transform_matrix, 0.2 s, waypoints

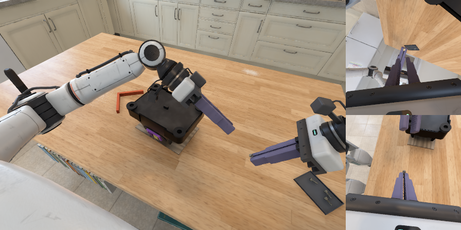R 441 -83 143, -9 56 -83, 99 -4 -13, 4. L 450 20 222, -5 -84 -54, 86 24 -45, 17. Base. Head 25 47. Camera 142 33 559, 62 29 -73, 42 -91 0
right matrix: 0.103 0.991 -0.087 0.441 0.830 -0.037 0.557 -0.083 0.548 -0.130 -0.826 0.143; gripper: 0.004
left matrix: -0.507 0.861 -0.054 0.450 0.493 0.238 -0.837 0.020 -0.707 -0.451 -0.545 0.222; gripper: 0.017
base: 0.000 0.000 0.000
head: 0.435 0.821

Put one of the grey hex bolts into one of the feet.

right matrix: 0.209 0.976 -0.056 0.434 0.751 -0.124 0.649 -0.039 0.627 -0.178 -0.759 0.166; gripper: 0.000
left matrix: -0.508 0.860 -0.052 0.450 0.494 0.242 -0.835 0.020 -0.706 -0.450 -0.547 0.222
